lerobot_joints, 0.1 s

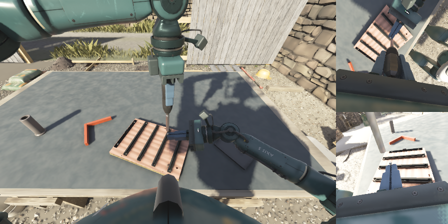R joints 30 43 -51 109 -70 38 -64, 407 -10 107, 11 96 -24, 99 -11 0, 2. L joints 115 15 -91 93 115 -93 0, 403 1 296, -1 0 -100, -98 -20 1, 30. Torso joints 336. Base. Head 0 43. Camera 112 0 509, 73 0 -68, 0 -100 0
{"right_j1.pos": 29.7, "right_j2.pos": 43.1, "right_j3.pos": -51.3, "right_j4.pos": 109.3, "right_j5.pos": -69.9, "right_j6.pos": 37.8, "right_j7.pos": -64.3, "right_grip.pos": 1, "left_j1.pos": 114.6, "left_j2.pos": 15.3, "left_j3.pos": -91.4, "left_j4.pos": 93.3, "left_j5.pos": 114.7, "left_j6.pos": -93.3, "left_j7.pos": 0.2, "left_grip.pos": 27, "t1.pos": 335.9, "forward.pos": 0.0, "left.pos": 0.0, "turn_left.pos": 0.0, "pan.pos": 0.1, "tilt.pos": 42.9}

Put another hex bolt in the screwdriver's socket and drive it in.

{"right_j1.pos": 26.1, "right_j2.pos": 42.5, "right_j3.pos": -48.7, "right_j4.pos": 110.0, "right_j5.pos": -66.6, "right_j6.pos": 36.0, "right_j7.pos": -68.0, "right_grip.pos": 0, "left_j1.pos": 113.7, "left_j2.pos": 15.5, "left_j3.pos": -91.9, "left_j4.pos": 94.0, "left_j5.pos": 113.6, "left_j6.pos": -92.3, "left_j7.pos": 0.3, "left_grip.pos": 0, "t1.pos": 336.0, "forward.pos": 0.0, "left.pos": 0.0, "turn_left.pos": 0.0, "pan.pos": 0.0, "tilt.pos": 42.9}
